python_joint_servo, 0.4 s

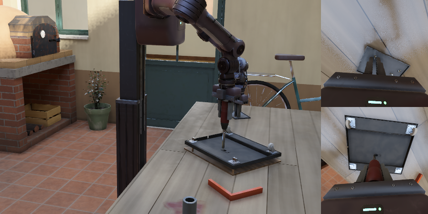R joints 90 55 -123 114 -59 -12 87, 379 -242 935, 0 1 -100, 85 -53 -1, 35. L joints 33 56 -71 80 -52 -23 150, 392 352 775, 2 2 -100, -76 65 0, 9. Torso joints 872. Base. Camera 518 -1747 1367, -26 93 -26, 96 27 1
right.servo_j([1.578, 0.961, -2.143, 1.981, -1.034, -0.209, 1.521])
right.gripper.move(0.035)
left.servo_j([0.573, 0.981, -1.241, 1.392, -0.906, -0.403, 2.621])
left.gripper.move(0.009)
torso.move(0.872)
base.move(0.000, 0.000, 0.000)

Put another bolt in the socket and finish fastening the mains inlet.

right.servo_j([1.578, 0.967, -2.141, 1.995, -1.035, -0.220, 1.526])
right.gripper.move(0.000)
left.servo_j([0.572, 0.981, -1.242, 1.390, -0.903, -0.402, 2.620])
left.gripper.move(0.010)
